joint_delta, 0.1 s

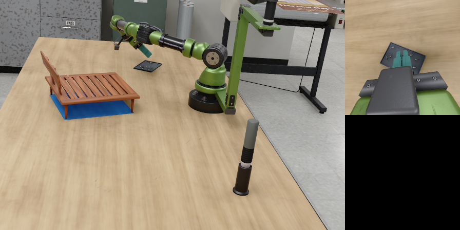R joints 25 84 -77 49 -8 115 64, 225 -460 70, -73 -8 -68, -11 99 0, 6. Camera 432 1802 748, -14 -90 -40, -99 11 10

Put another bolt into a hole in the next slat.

R414445496599535461489494
